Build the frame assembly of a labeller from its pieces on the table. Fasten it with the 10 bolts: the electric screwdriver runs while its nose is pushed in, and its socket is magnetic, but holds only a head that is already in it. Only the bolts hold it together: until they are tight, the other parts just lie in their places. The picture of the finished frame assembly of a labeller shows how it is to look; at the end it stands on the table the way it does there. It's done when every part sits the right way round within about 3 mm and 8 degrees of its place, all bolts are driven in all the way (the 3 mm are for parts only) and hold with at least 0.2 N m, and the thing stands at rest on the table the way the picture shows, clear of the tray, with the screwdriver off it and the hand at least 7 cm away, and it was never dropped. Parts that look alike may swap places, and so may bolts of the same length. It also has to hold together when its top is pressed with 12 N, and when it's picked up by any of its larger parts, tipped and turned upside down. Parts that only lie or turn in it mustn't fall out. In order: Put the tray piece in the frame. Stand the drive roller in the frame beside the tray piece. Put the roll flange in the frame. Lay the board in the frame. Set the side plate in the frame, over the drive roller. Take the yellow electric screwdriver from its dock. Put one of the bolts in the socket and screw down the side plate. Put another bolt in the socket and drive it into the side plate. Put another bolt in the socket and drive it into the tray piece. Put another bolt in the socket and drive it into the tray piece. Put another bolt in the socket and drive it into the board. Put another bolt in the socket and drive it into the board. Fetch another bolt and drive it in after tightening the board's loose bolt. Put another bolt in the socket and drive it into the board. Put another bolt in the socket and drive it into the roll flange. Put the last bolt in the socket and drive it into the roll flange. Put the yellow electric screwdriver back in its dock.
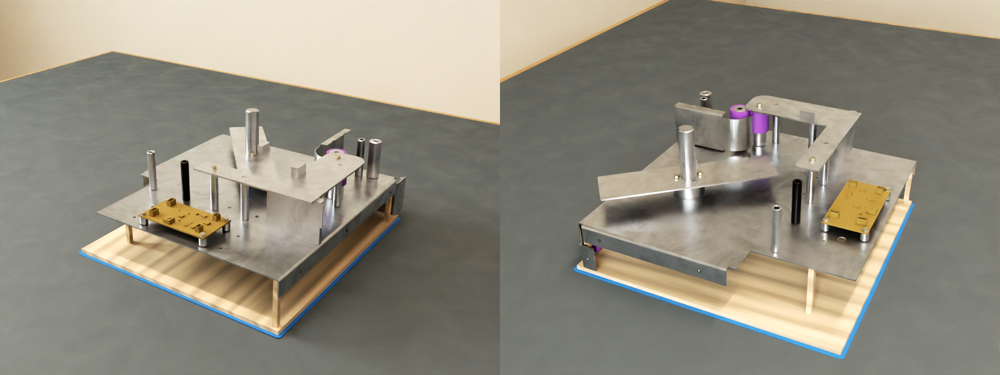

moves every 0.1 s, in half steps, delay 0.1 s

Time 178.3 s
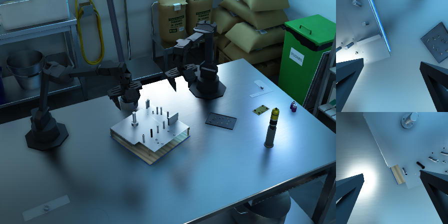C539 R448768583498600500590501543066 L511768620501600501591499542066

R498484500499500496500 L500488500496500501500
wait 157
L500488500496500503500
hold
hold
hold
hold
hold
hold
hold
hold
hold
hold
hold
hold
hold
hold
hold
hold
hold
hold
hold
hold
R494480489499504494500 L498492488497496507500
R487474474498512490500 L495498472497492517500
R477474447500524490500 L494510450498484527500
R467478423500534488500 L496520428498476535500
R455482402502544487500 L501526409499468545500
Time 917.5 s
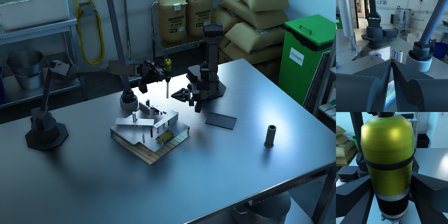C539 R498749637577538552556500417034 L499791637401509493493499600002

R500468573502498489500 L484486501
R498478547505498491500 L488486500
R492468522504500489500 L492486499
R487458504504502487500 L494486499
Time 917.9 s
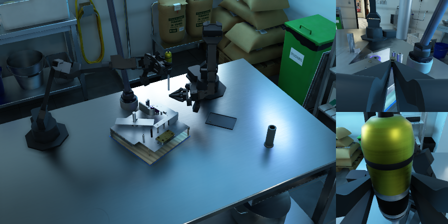C539 R498749647576536554558499418034 L497790637401509493492499600002

R485452496 L496488499496500501500
R485444496
R487442496
R491444497502500489500
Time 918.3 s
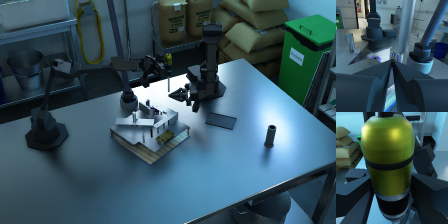C539 R498752647576536553557499418034 L496790637401509493492499600002

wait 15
R493444495
hold
hold
hold
hold
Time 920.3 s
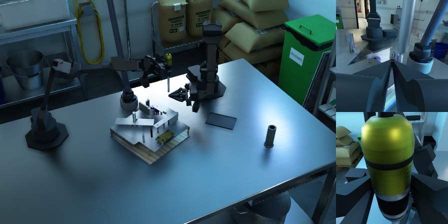C539 R498752647576536554558499418034 L496790637401509493492499600002

hold
L498488500496500501509
L499486504
L497484509494500501500
L498482513
L496482513
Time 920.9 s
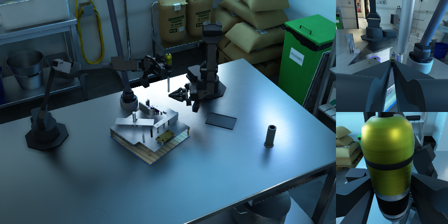C539 R498752647576536554558499418034 L496790638401509493493499600002

L496482511494500503500
L498482511494500503509
hold
hold
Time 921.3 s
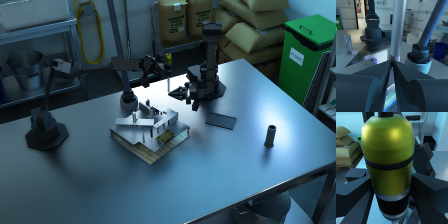C539 R498752647576536554558499418034 L496789639401508493493499600003

L500488500496500501500
L500490498
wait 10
L500486498494500501500
L500480498
L500478498
L500476498
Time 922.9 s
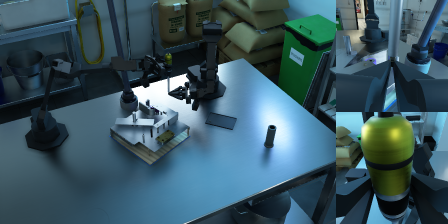C539 R498752647576536554558499418034 L496789639401508493493500600003

L500476498492500501500
L499474496
L499472496
L497472496492500503500
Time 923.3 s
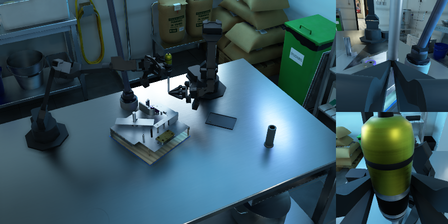C539 R498752647576536554558500418034 L496787640401508493493500600003

hold
hold
L499480496
L499484496494500503500
L499486496
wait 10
L499486496496500503490
R493452497
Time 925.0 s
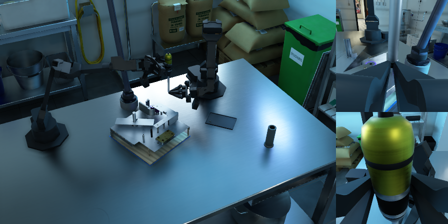C539 R498751647576536554558500418034 L496787640401508493493500600003

R494460499501500492500 L499484496494500503500
R494470499501500494500 L499478496492500503500
R496480499499500496500 L499470496490500504500
R498492498500498498500 L499462496489500506500
R500504500498498500500 L500456498487502506500
R500508500 L499454496
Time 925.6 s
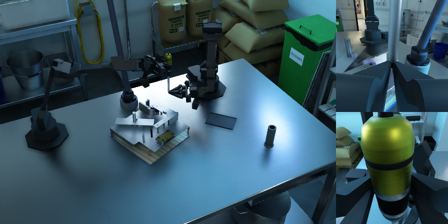C539 R498751647576536554558499419034 L496786640401508493493501600002

R500510498 L499458496
R500510498498500502500 L499460496
hold
R499494496500500500500 L499472494491498506500
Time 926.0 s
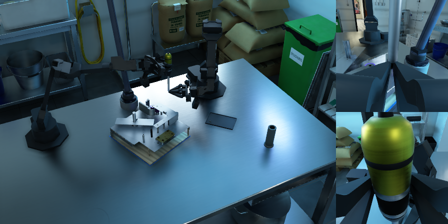C539 R498751647576536554558500419034 L496786640400508494494501600002

R497474494501500494500 L499484494494498503500
R495462495501502492500 L499492492496498503500
R493454495502502489500 L499498492498498500500
R493452495 L499496494498498502500
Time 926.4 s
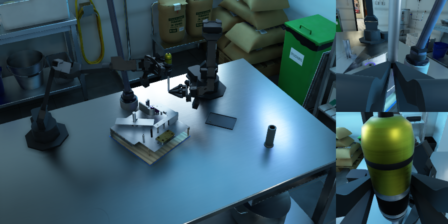C539 R498751647576535554558500419034 L496786640401508494494501600002

L499492496
L499490496496498503500
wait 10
L498490498496498503515
R491448497502500489500 L500490498496498501507
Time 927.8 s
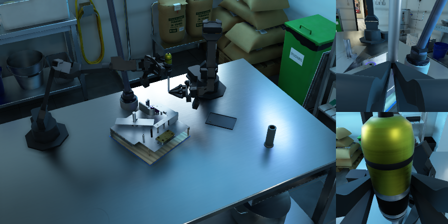C539 R498751647576535554558500419034 L496787640401508493493501600003

R491446497
hold
L500492500
L500498500498500500500
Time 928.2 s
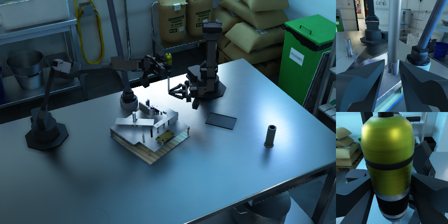C539 R498751647576536554558499419034 L496787639401508493493501600013

L502502502
L504506501500500500505
L509508503
R492446499 L513508502
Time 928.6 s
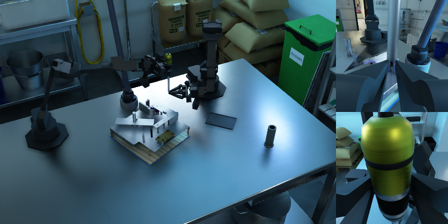C539 R498751647576536554558499419034 L497788640401509493493501600013

L514506502
L512502500
hold
L504492499496500501500
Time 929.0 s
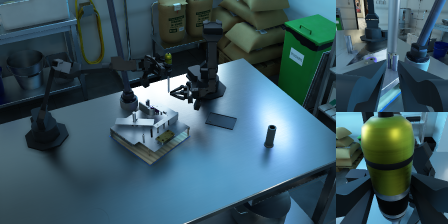C539 R498751647576535554558499419034 L499789640401509493493501600013

L500490498
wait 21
L506490497
R496448499 L513492496
R496448499501500492500 L524494498496502499500
R496446499 L535496500493504495500
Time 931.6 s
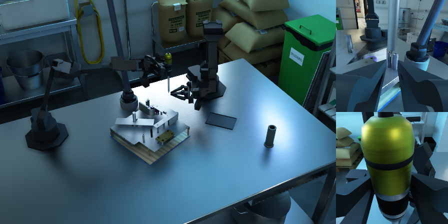C539 R498750647576535554558499419034 L500789640401509493493501600013

R491432493500500490500 L539500503488508488500
R479414485502500487500 L540502509483514481500
R467416471 L537512514474522468500
R452426453500500490500 L536524518470530456500
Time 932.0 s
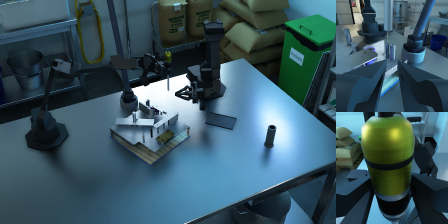C539 R497749646575536555559499419034 L506791642402518499500506600013

R434428432501500492500 L540540520464536443500
R419434418501498494500 L548552518460542432500
R403438407 L561560510457544426500
R388440403503496491500 L571564498455546425500
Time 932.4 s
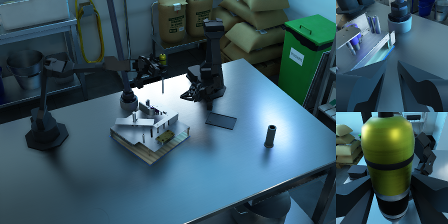C539 R488747635574538555560499420034 L513800645415550513525518595013

R375448408505496491500 L585568486455546426500
R367456419505494491500 L595572474455548428500
R363464434506494489500 L603570462453550429500
R361468447508494486500 L607566449454552431500
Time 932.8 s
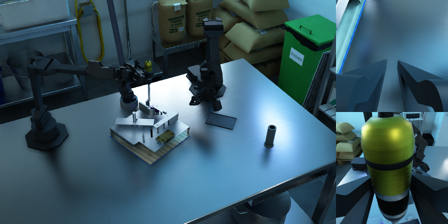C539 R470747620573538557562499422034 L527813644445582516557522579013

R374480463508496485500 L605556439454554435500
R390494474508496486500 L600542430455554439500
R417514488508496488500 L588528430461550448500
R443528498 L572516437466544457500
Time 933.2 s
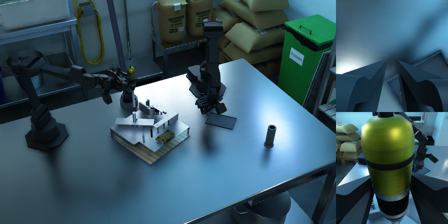C539 R453750614573534560564499423034 L542822635480598507583513555013

R470542503 L552506451476534468500
R493552505505500493500 L534498464482522479500
R505546505
R511540502 L506490487493504497500
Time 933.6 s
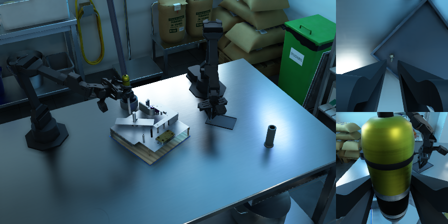C539 R450761614572532561565498424034 L549823630494600499591506541013

R509526505
R507510505 L499490492
R505500505504502497500
hold
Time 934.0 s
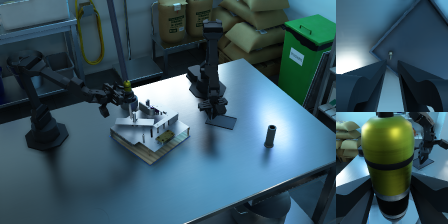C539 R451766614573531561565499424034 L549823630494600499591506541013

hold
R502486502
hold
hold
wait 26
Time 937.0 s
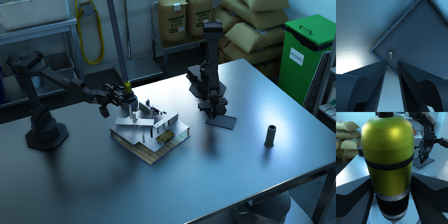C539 R451766614573531561564500424034 L549823630494600499591506541013

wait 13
L499490494
L499492494496508501487
L495498497496522499500
L494504499496544499500
L492508499496562499500
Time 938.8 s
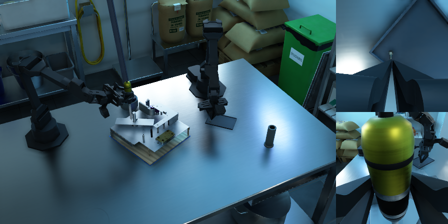C539 R451766614573531561564500424034 L549823630494600499595506531000

L490508500496578499500
L489508498496584499500
L487506498496586499500
L489506496494586499500
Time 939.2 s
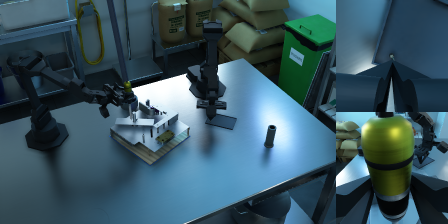C539 R451767614573531561564500424034 L548825630494600500599506485000

L491506495494580499500
L493508495494570499500
L494508499496550499500
L498508498
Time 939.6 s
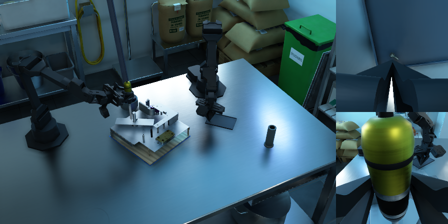C539 R451767614573531561564500424034 L546827630495600500584504446000

L502504500
L506496501496502501500
L511492502494500499500
L513490506
